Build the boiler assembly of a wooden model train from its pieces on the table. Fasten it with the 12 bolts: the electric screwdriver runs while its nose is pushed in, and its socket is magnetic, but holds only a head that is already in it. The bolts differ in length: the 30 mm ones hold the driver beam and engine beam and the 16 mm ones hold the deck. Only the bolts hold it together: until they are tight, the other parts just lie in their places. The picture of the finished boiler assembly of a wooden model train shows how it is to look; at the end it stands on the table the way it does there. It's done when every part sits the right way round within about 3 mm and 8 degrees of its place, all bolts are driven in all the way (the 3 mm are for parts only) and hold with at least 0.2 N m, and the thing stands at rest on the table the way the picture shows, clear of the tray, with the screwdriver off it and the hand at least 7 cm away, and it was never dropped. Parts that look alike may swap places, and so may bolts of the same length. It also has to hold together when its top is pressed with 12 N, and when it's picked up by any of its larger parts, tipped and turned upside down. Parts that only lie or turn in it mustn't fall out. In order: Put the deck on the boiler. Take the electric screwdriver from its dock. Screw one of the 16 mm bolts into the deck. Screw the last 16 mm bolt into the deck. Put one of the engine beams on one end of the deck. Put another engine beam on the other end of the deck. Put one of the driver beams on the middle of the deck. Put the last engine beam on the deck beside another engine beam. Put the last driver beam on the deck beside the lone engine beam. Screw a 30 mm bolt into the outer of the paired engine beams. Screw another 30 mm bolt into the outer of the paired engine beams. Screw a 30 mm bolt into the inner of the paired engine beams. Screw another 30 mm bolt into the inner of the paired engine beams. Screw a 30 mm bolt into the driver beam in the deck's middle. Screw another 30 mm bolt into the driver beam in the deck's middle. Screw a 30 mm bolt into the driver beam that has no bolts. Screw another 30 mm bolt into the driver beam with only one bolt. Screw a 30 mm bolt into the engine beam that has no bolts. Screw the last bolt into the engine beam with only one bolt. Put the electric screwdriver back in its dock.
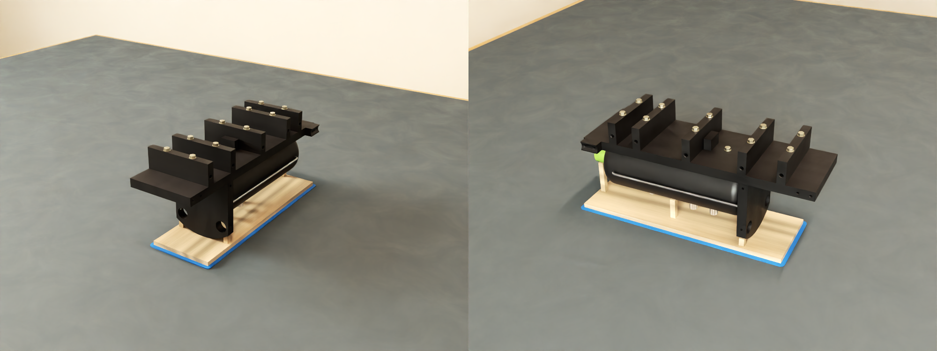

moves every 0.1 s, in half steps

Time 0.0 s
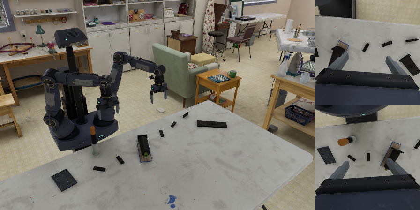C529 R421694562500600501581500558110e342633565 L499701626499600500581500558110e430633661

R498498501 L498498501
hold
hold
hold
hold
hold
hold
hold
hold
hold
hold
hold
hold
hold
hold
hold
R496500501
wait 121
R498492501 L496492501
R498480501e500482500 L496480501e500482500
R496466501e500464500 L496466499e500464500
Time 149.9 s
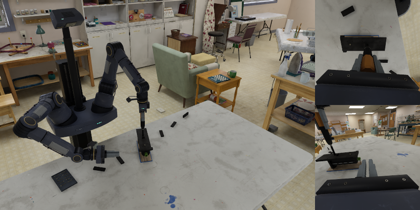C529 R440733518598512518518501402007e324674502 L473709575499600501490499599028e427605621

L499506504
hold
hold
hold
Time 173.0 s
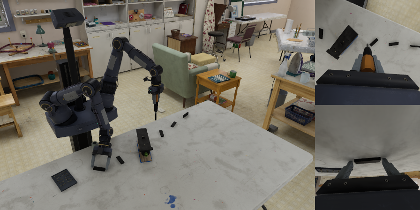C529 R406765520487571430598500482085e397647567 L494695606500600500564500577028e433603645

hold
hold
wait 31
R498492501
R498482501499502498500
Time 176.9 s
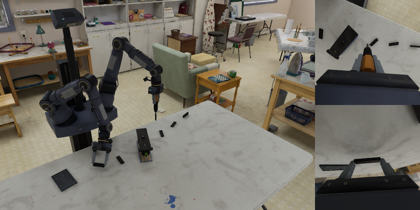C529 R407755520489571430595488472073e392638568 L494695606500600500564500577028e433603645

R505438505495540454500
R508442506494544450500
R510448506493544448500
R512452507493544448500
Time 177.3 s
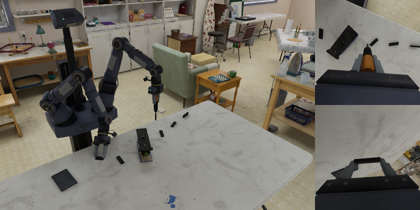C529 R409743522493571430571454446073e385628571 L494695606500600500564500577028e433603645

R512456507496544449500
R514460506498544449500e481474522
R515462508498544449500
R515462510498544449500
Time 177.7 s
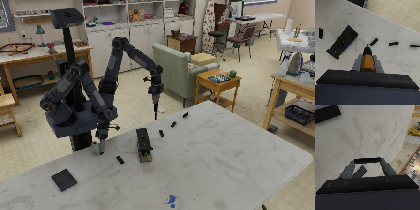C529 R413734523497572431526433430073e380622576 L494695606500600500564500577028e433603645

R513466511498544449500
R513468511500544448500
R513468511500544448500
R513472511500542450500
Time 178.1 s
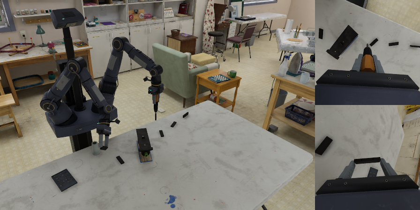C529 R416727525502572430475433430073e376618580 L494695606500600500564500577028e433603645

R515474510502542449500
R517476510504542449500
R515478510504544449500
R515480510505544451500e496496530
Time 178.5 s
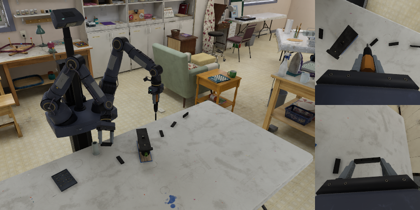C529 R420721528507572431431453445073e374615585 L494695606500600500564500577028e433603645

R515480510506544448500
R515480510505542451500
R518482513506538457500
R526490518506532463500
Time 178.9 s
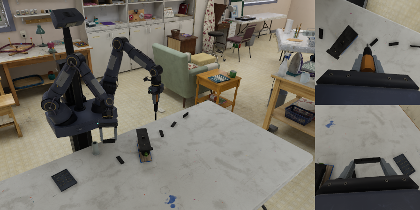C529 R425718530512572431406486470073e372615591 L494695606500600500564500577028e433603645

R531506522503522474500
R532524524502512485500
R526536520500506492500
R518540513
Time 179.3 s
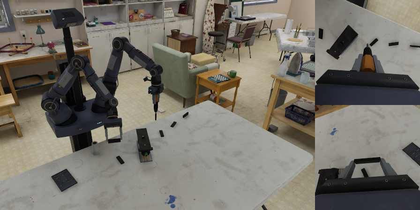C529 R432722535513571431402500481073e378620595 L494695606500600500564500577028e433603645

R508532506
R501520502
R498508501
hold
